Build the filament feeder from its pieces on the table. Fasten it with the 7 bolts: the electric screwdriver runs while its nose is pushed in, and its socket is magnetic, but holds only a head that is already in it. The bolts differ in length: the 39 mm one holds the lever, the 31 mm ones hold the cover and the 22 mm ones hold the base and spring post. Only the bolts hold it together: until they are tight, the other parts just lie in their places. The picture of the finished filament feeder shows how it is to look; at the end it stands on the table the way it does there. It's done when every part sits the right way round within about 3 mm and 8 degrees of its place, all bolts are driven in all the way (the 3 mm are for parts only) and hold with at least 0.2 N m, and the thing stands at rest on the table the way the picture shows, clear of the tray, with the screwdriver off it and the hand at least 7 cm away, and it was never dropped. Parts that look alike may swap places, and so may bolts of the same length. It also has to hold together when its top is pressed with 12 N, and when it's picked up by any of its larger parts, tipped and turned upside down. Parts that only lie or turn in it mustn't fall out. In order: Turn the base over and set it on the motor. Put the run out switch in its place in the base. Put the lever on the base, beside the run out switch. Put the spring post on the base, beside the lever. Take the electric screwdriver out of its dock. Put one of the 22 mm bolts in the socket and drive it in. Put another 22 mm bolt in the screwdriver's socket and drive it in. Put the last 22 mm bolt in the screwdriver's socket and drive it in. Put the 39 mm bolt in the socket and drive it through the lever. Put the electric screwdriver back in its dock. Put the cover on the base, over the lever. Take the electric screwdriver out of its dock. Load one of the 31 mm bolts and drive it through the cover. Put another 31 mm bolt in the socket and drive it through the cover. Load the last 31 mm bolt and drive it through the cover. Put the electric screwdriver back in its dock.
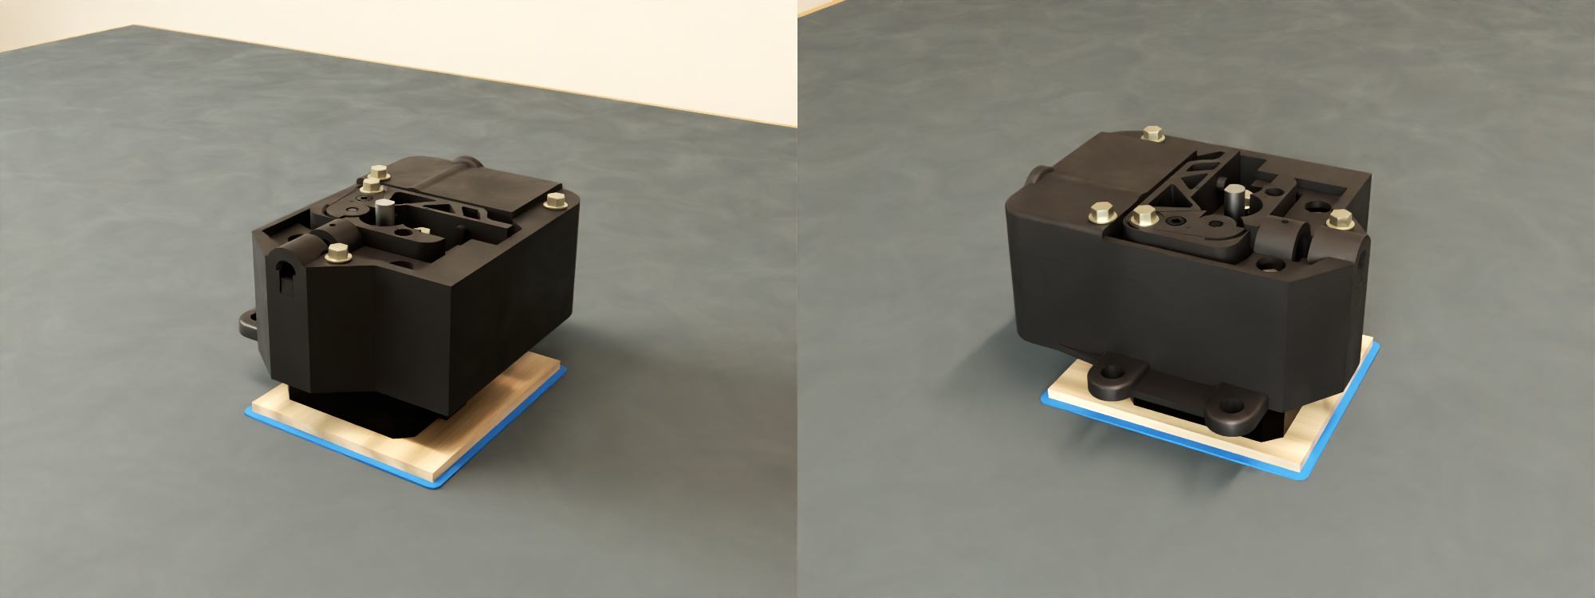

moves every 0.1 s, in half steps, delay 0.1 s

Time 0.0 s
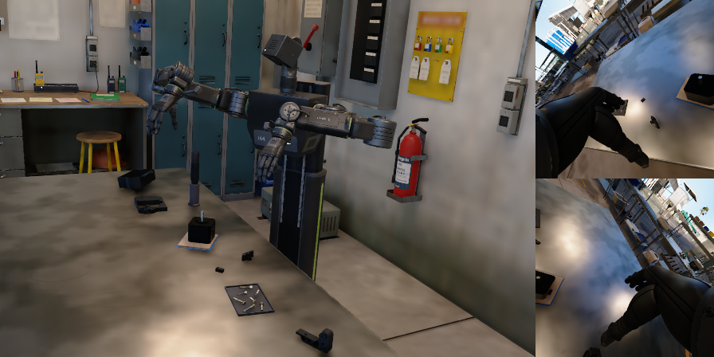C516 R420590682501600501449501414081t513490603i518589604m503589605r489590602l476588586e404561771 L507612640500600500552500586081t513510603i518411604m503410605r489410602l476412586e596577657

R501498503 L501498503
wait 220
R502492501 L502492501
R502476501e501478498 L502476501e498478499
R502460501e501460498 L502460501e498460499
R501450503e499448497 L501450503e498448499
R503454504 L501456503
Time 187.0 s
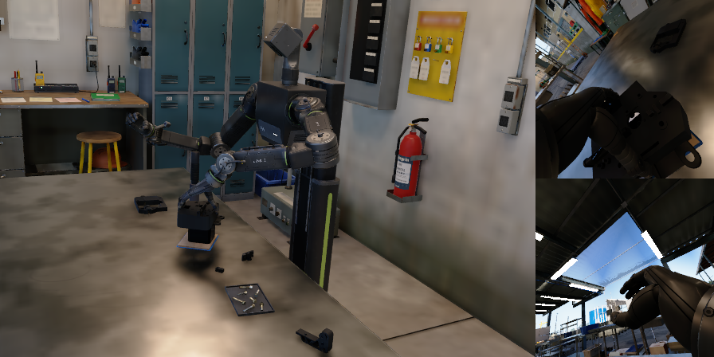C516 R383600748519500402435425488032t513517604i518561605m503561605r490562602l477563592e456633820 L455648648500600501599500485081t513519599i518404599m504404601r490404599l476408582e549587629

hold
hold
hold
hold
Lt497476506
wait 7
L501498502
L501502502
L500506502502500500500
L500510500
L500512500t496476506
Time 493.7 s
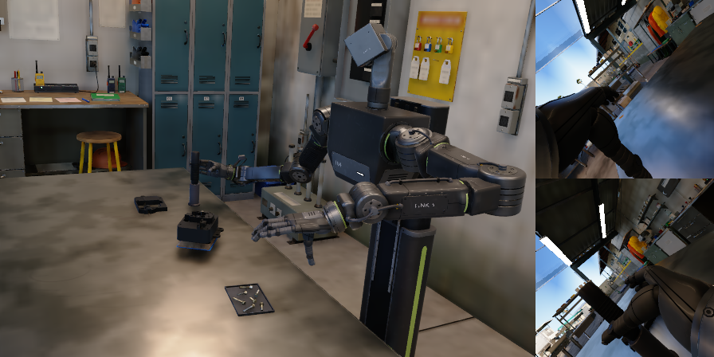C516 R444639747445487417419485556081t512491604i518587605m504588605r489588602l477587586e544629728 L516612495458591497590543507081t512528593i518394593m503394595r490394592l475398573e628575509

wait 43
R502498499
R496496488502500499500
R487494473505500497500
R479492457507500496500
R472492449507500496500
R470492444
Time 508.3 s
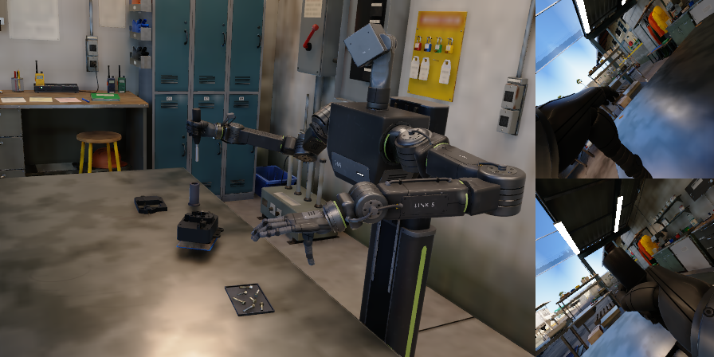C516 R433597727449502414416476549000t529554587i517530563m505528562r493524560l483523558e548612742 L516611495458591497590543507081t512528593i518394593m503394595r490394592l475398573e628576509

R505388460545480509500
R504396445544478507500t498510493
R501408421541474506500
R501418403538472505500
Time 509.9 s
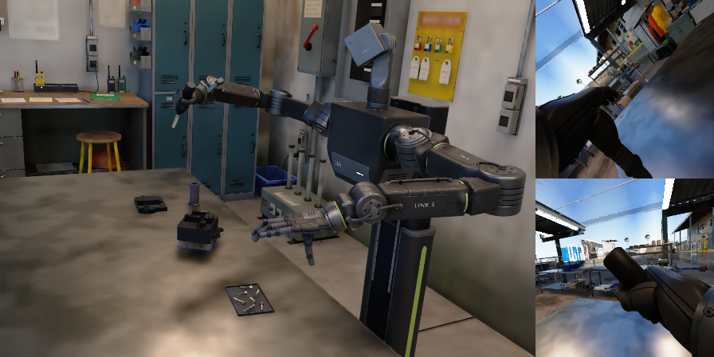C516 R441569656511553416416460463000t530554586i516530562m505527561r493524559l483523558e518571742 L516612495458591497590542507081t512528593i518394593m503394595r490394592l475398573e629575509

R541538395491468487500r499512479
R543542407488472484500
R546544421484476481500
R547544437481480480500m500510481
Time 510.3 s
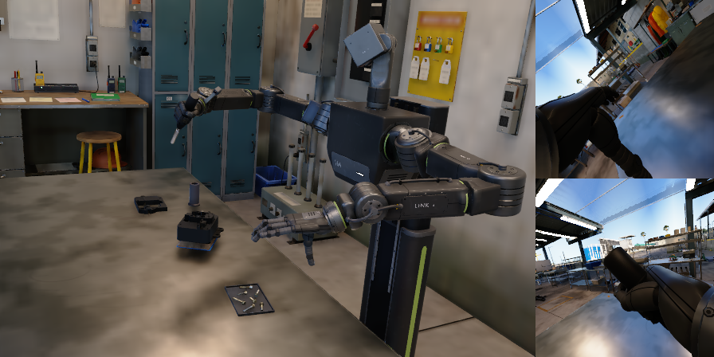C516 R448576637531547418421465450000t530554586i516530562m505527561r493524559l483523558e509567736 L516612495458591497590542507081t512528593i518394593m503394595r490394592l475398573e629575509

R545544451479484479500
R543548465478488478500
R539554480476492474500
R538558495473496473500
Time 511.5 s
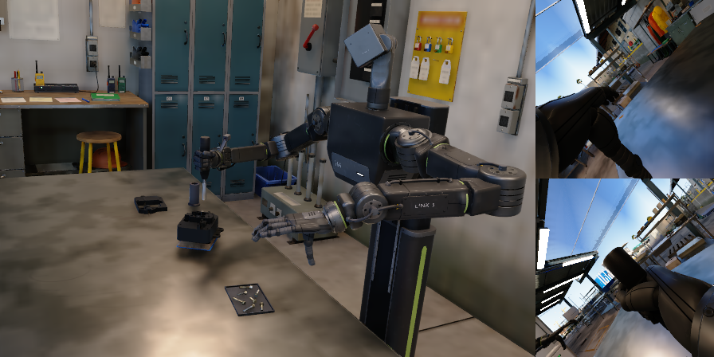C516 R463604640538493408408484464000t530554586i516529562m505527561r493523558l483523558e525611735 L516611495458591497590543507081t512528593i518394593m503394595r490394592l475398573e629576509

Rl498512482
Rt499509494
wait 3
Rr498512481
Rm500510483
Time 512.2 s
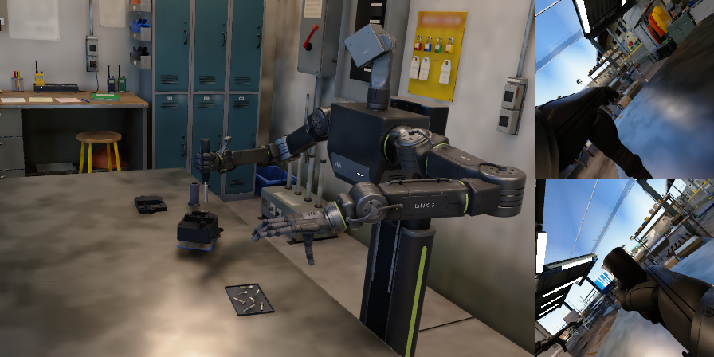C516 R463606641537491407408485465000t530554586i516529562m504527561r493523558l483523558e528613735 L516612495458591497590543507081t512528593i518394593m503394595r490394592l475398573e629576509

B500498500
B500488500
R502498504 B500473500
B500459500
B500449499
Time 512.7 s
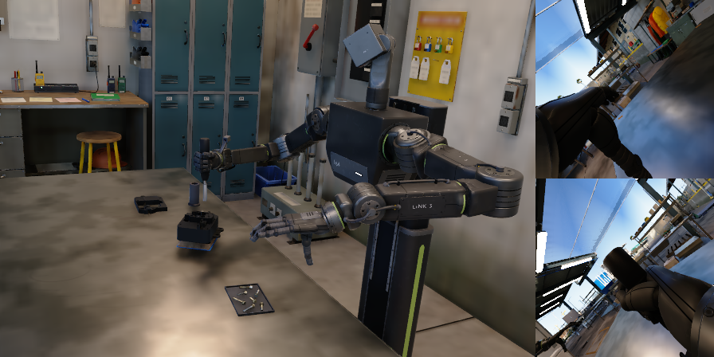C516 R461605644537492407408485464000t530554586i516529562m505527561r493523558l483523558e525613739 L514612498457590498590543507081t512528593i518394593m503394595r490394592l475398573e626576514

B500444499
R503498501501500502500 B500444499
R504496496 B500450499
B500461500
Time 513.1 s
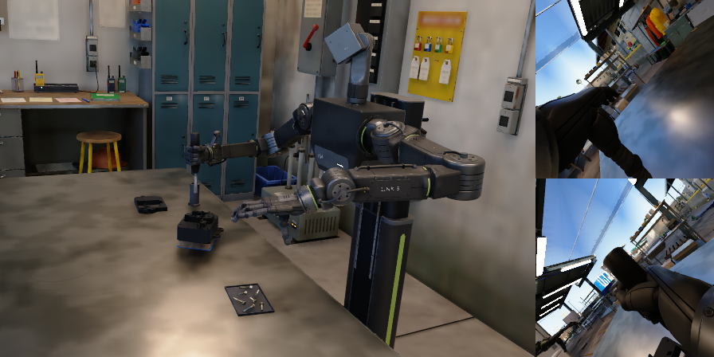C516 R450606667537491407408485465000t530554586i516529562m505527561r493523558l483523558e515613760 L503611521458591497590542506081t512528593i518394593m503394595r490394592l475398573e616576534

B500475500
Rm500511484
Rr499513482
hold
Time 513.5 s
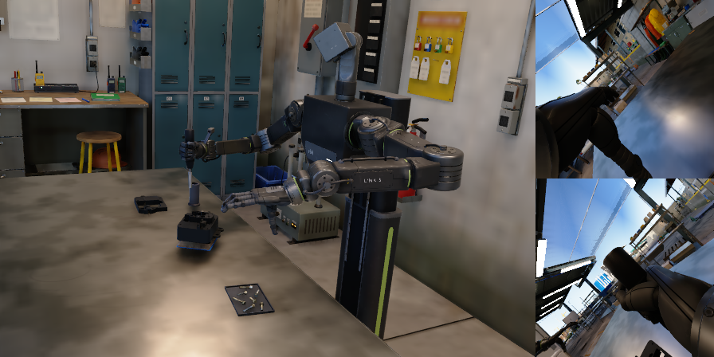C516 R445606678537491407408485465000t530554586i516529562m505527561r493523558l483523558e510613771 L497611532458591497590542506081t512528593i518394593m503394595r490394592l475398573e611576545

hold
hold
hold
Rl498512483
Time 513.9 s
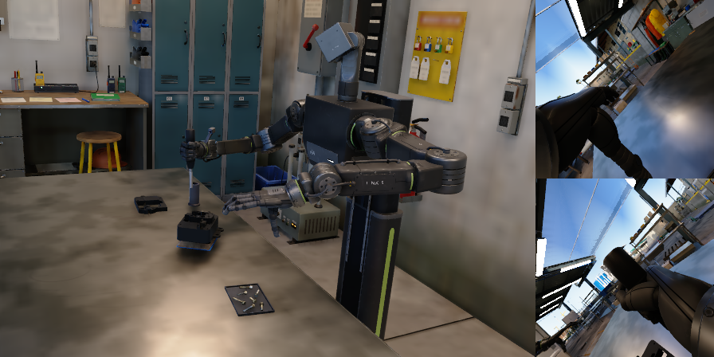C516 R445606677537491407408485465000t530554586i516529562m505527561r493524559l483523558e510614770 L498612530458591497590543507081t512528593i518394593m503394595r490394592l475398573e611576545

hold
hold
hold
hold
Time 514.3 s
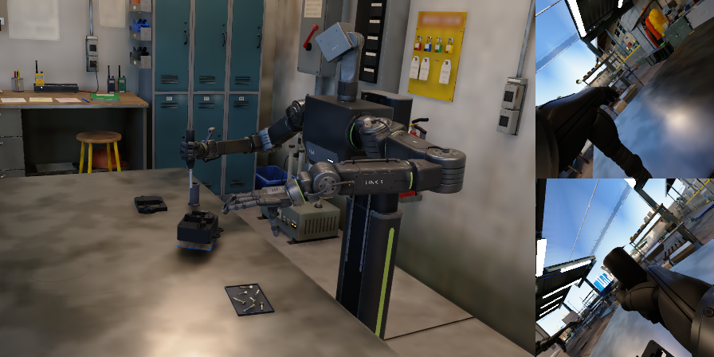C516 R445606677537491407408485465000t530554586i516529562m505527561r493524559l483523558e510614771 L498612531458591497590543507081t512528593i518394593m503394595r490394592l475398573e611576545

hold
hold
Rt498509495
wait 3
E511504
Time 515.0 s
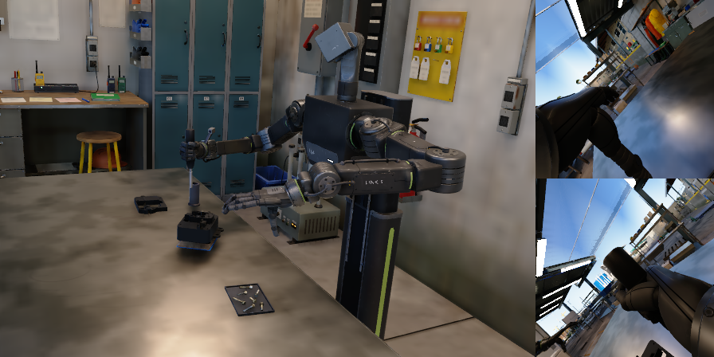C516 R445606677537491407408485465000t530554587i516529562m505527561r493524559l483523558e510614771 L498612531458591497590543506081t512528593i518394593m503394595r490394592l475398573e611576545

E536511
Rl497511482 E570522
Rt498510493 E602531
E625539
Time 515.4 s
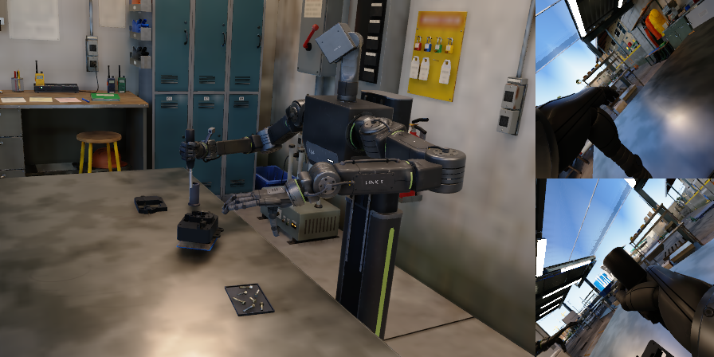C516 R445606677537491407408485465000t530554587i516529562m505527561r493524559l483523558e510614771 L498612531458591497590543506081t512528593i518394593m503394595r490394592l475398573e611576545

E634541
E627539
Rl498512482 E605532
Rm499511484 E571522
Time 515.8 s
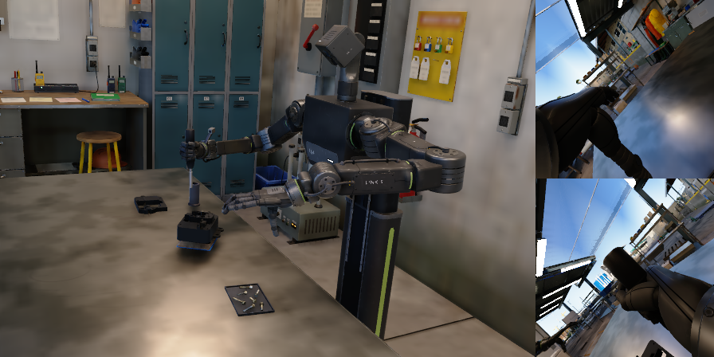C516 R445606677537491407408485465000t530554586i516529562m505527561r493524559l483523558e510614771 L498612531458591497590543506081t512528593i518394593m503394595r490394592l475398573e611576545

hold
hold
hold
hold
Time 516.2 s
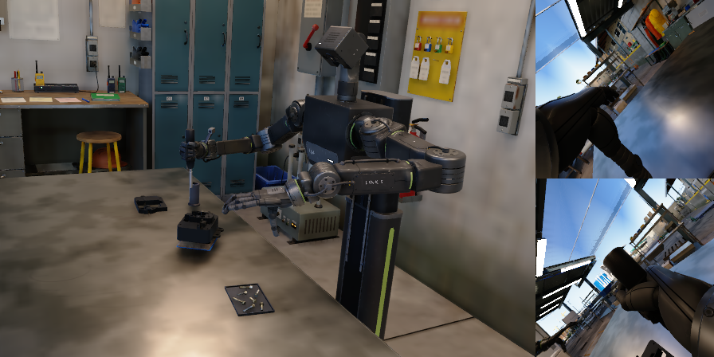C516 R445606677537491407408485465000t530554586i516529562m504528561r493524559l483523558e510614771 L498612531458591497590543506081t512528593i518394593m503394595r490394592l475398573e611576545

hold
hold
Rr498512482
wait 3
Li500501500
Rm500510484 Lt501498501i499503502m500506502r500501500
Lt501494505i497507506m500532503r500520506l500505505
Lt502489508i496512509m501559488r500555499l503535516
Lt499486508i496514508m502558472r501565476l506562501
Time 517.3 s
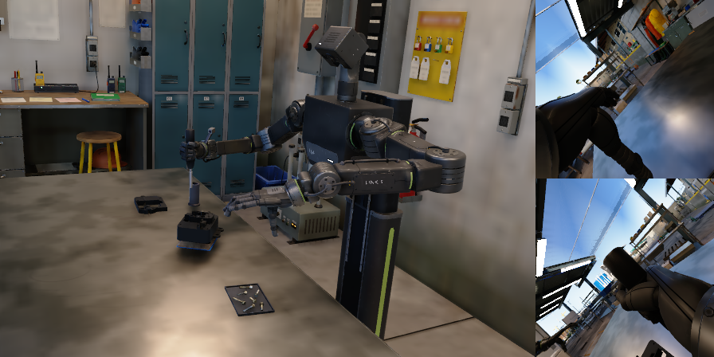C516 R445606677537491407408485465000t530554586i516529562m504528561r492524559l483523558e510614771 L498612531458591497590543506081t513524596i516398597m503415598r490406596l475401577e611576545

Lt501489506m501536467r502548461l507560473
Lm501512481l504534464
Lt500497501r501504485l501508475
Lm500501496r501501494l500500491
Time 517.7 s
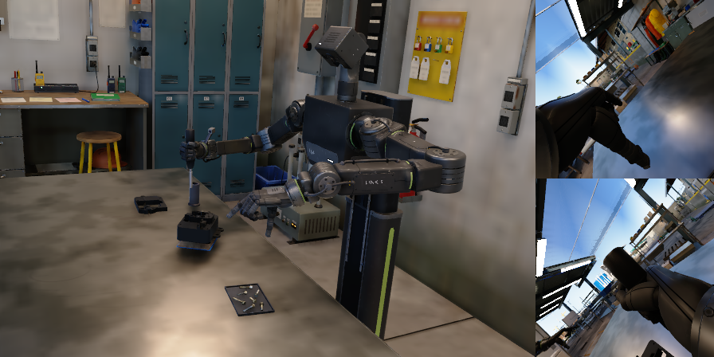C516 R445606677537491407408485465000t530554586i516529562m504528561r492524559l483523558e510614771 L498612531458591497590543507062t514511603i513410603m505462566r491466561l482467556e611576545

Lr500500496l500500496
Lr500500498
Lr500500499
Rl498511481
Rr499513482
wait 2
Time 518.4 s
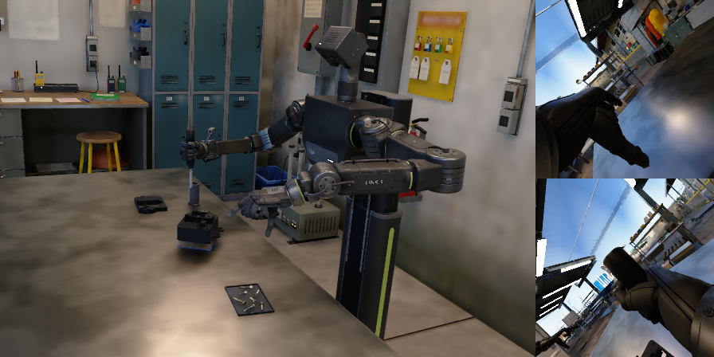C516 R445606677537491407408485465000t530554586i516529562m505528561r493524559l483523558e510614771 L498612531458591497590543506061t513511603i513410603m505463563r492466556l482467550e611576545

hold
hold
hold
hold
hold
hold
hold
hold
Rm500510484
hold
hold
hold
hold
hold
hold
hold
Rl498512482
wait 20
Rr498512482
hold
Rl497511482
hold
hold
hold
Rl498512482
hold
hold
hold
hold
hold
hold
hold
hold
hold
hold
hold
Rr499513482
Rl498512482
hold
hold
hold
hold
hold
hold
hold
hold
hold
hold
hold
hold
hold
hold
hold
hold
Rm499510484
hold
hold
hold
hold
hold
hold
hold
hold
hold
Rm500510484
hold
hold
hold
hold
hold
L501500503500502500500t500492501i500509501
L501510507499508497500t500488498i500515494
L500522513495516496500t500485492i500516488
L499538524493528492500t499487487i500512487
L499550530492536489500t500490489i501510493
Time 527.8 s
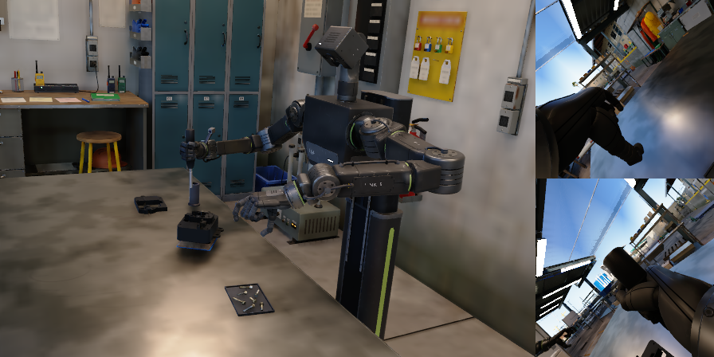C516 R445606677536491407408485465000t530554586i516529562m505528561r493524559l483523558e510614771 L498614532459591498591541501038t513496599i513428596m505463563r492466556l482467550e610576544

Rr498512483 L497556534493540488500t500490494i501511498
L497558534493542488500t501489498i501511500
L496558536493544488500t501488499i501512500
L498558537493544488500t501491500i501511500
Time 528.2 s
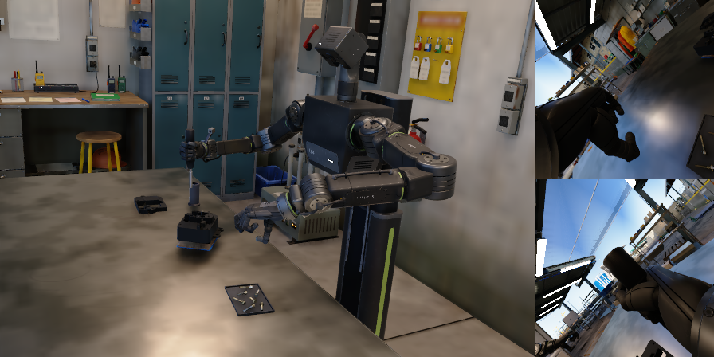C516 R445606677536491407408485465000t530554586i516529562m505528561r492524559l483523558e510614771 L497622537465594502592535481021t513485591i514440592m505463563r492466556l482467550e606579543

L497558539491544487500i501505500
L497558539491544487500t501496500i501504500
L495560538491544487500t500494500i500502500
L495560538491544487500t500502499i501504499m500500499r500500499
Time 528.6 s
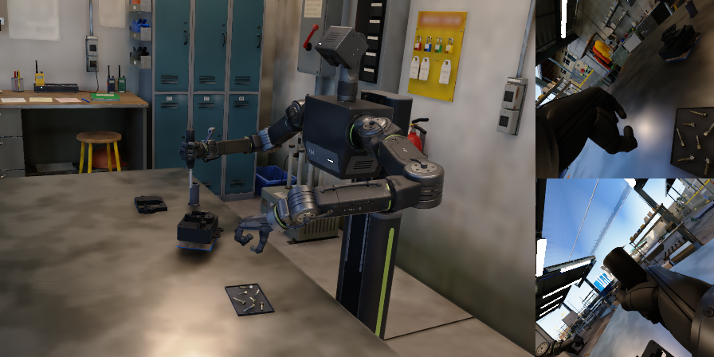C516 R445606677536491407408485465000t530554586i516529562m505528561r492524559l483523558e510614771 L497633543473596505586527457007t514476591i515449592m505464563r492466556l482467550e599585543

Rr499512482 L495560538491544487500t500497497i501509496m500500498r500500498l501499498
Rl497511483 L496560536491544487500t501491494i502513492m500500497r500500497l501500498
L496560536491544487500t502486493i503513491l501500498
L494560535491542487500i501507495m500500497r500500498l500500498e437526507
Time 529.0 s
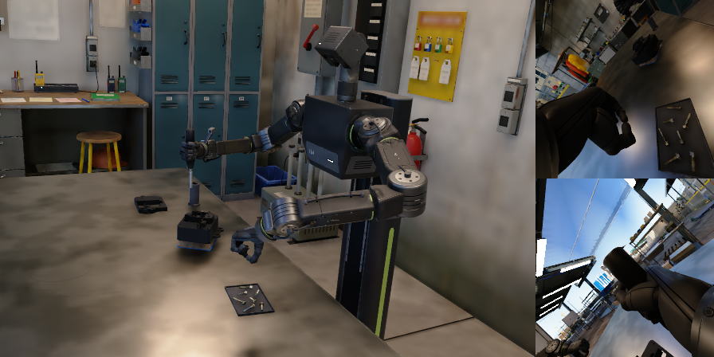C516 R445606677536491407408485465000t530554586i516529562m505528561r493524559l483523558e511614771 L496645550483598506571517432000t515469587i517459587m505464560r492466553l482467548e590591543

L494560535491544487500t500502503i499491505m500500503r500500502l500500502
L494558535491544487500i499492504m500500502r500500502l500500502
L496558536491544487500t500503503m500500503
Rm500510484l498511482 L496560536490542488500i499497501r500500501l500500501
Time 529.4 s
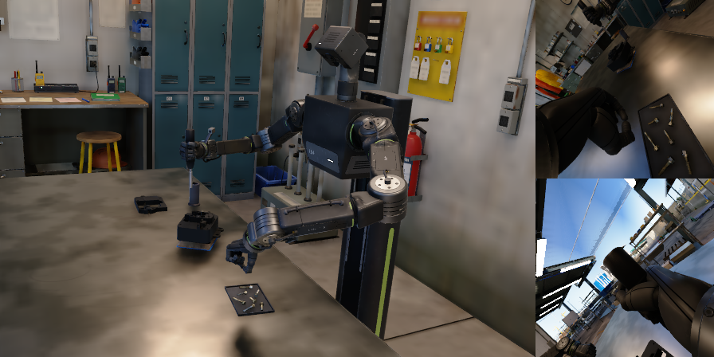C516 R445606677536491407408485465000t530554586i516529562m505528561r493524559l483523558e511613771 L495655555492600505553508415000t515469589i516452591m505464561r492466555l482467549e580595544

L498564532492536489500
L499568529493530492500
L499562520496520494500
L501552512
